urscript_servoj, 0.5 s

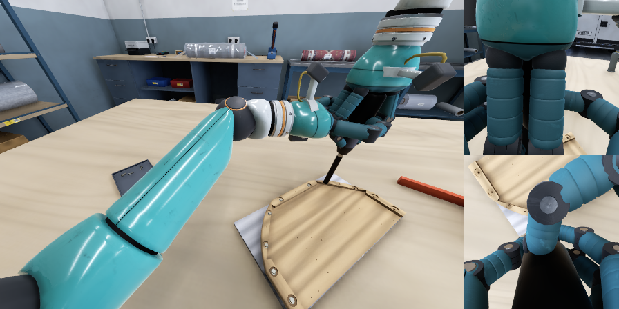R joints 90 50 -84 88 94 -77 -49, 498 -152 149, -1 1 -100, -25 97 1, 19, tips 0 -18 145, 12 21 146, -12 16 146. L joints 33 -9 -9 81 76 -56 19, 492 -164 192, 25 -97 -1, -97 -25 0, 29, tips 0 21 128, 12 -24 130, -12 -25 130. Torso joints 486. Base. Head 12 36. Camera 193 18 298, 79 16 -59, 20 -98 0
servoj([1.5669, 0.8694, -1.4738, 1.5374, 1.6480, -1.3494, -0.8488]) # right
rq_move(216) # right
set_thumb([0.000, -0.018, 0.145]) # right
set_index([0.012, 0.021, 0.146]) # right
set_middle([-0.012, 0.016, 0.146]) # right
servoj([0.5686, -0.1561, -0.1651, 1.4110, 1.3267, -0.9770, 0.3333]) # left
rq_move(197) # left
set_thumb([0.000, 0.021, 0.128]) # left
set_index([0.012, -0.024, 0.130]) # left
set_middle([-0.012, -0.025, 0.130]) # left
set_torso([0.486])
set_base([0.000, 0.000, 0.0000])
set_head([0.2052, 0.6290])

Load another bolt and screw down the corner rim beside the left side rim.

servoj([1.5641, 0.8673, -1.4753, 1.5337, 1.6448, -1.3448, -0.8493]) # right
rq_move(247) # right
set_thumb([0.000, -0.006, 0.140]) # right
set_index([0.012, 0.003, 0.139]) # right
set_middle([-0.012, 0.013, 0.146]) # right
servoj([0.5680, -0.1575, -0.1649, 1.4107, 1.3263, -0.9758, 0.3328]) # left
rq_move(227) # left
set_thumb([0.000, 0.016, 0.125]) # left
set_index([0.012, -0.018, 0.128]) # left
set_middle([-0.012, -0.018, 0.127]) # left
set_base([0.000, 0.000, 0.0001])
set_head([0.2039, 0.6290])
